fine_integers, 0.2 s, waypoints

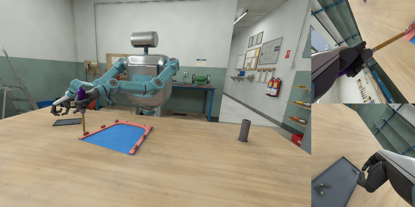R 656 -298 33, 7 6 -100, 76 -65 2, 0, tips 18 37 106, 19 58 108, 6 44 74. L 780 24 163, 88 32 -35, -33 94 5, 0, tips 65 -96 79, 21 -30 75, 5 -27 62. Base. Camera 1188 598 353, -89 -40 -24, -42 91 4
65633,-29805,3310,-28343,-12961,-1396,0,1772,3670,10620,1855,5764,10772,637,4372,7435,78033,2436,16350,-2902,19208,2661,0,6537,-9574,7906,2104,-2974,7499,521,-2692,6229,0,0,0

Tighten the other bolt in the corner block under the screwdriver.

65660,-29804,3268,-28341,-12961,-1390,31,1693,3695,10662,1812,5767,10831,632,4347,7415,78029,2538,15745,-2909,19242,2677,46,6459,-9545,8011,2154,-2996,6705,554,-3226,5741,1,-1,0
